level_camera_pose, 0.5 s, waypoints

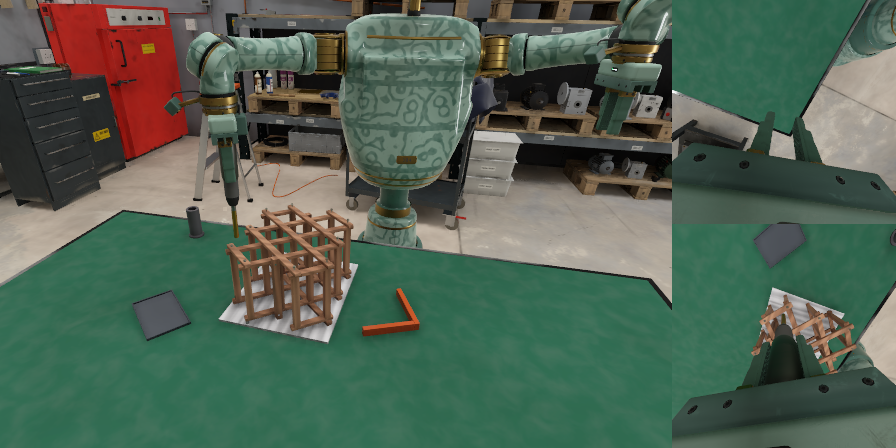R -210 277 740, 3 100 0, -29 0 96, 34. L 555 181 785, 0 100 0, 3 0 100, 26. Base. Camera 628, 1 47 88, 100 -2 0
R447569435503600500471500596034 L639545446500600500503500600026 B500500500

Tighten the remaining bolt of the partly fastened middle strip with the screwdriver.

R470568419502600500471500596024
